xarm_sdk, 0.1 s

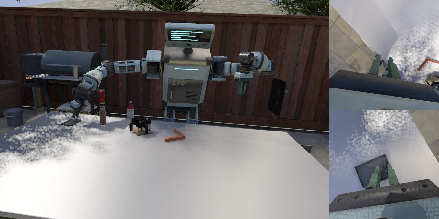R 348 -753 42, -17 -38 -91, -92 39 0, 20. L 422 323 271, 0 0 -100, 52 -86 0, 22. Base. Camera 1757 -139 522, -96 0 -28, -2 100 5
right.set_servo_cartesian([348.3, -753.1, 41.5, 179.7, -24.7, -113.0])
right.set_gripper_position(153)
left.set_servo_cartesian([422.4, 323.5, 270.8, -179.8, 0.1, 31.1])
left.set_gripper_position(167)
base.move(0.0, 0.0, 0.0)

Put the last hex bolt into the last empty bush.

right.set_servo_cartesian([345.1, -752.1, 38.2, 179.7, -24.7, -108.5])
left.set_servo_cartesian([422.5, 323.4, 270.8, -179.8, 0.1, 31.2])
